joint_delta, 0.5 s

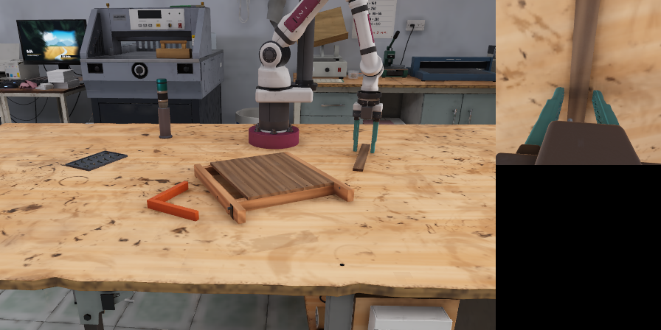R joints -65 34 129 -8 20 81, 130 273 19, 1 -1 -100, -31 -95 0, 40. Camera 1349 -32 384, -94 -4 -33, -4 100 -1

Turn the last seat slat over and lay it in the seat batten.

R473504505542489492494
